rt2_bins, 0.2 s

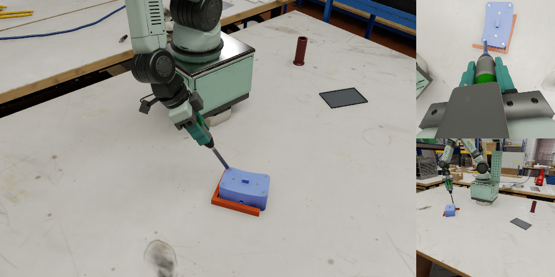R 284 -232 197, 26 39 -88, 80 -60 -4, 34. Camera 874 -688 816, -59 48 -65, 63 78 0

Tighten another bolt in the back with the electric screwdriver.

0 140 132 135 109 142 127 255
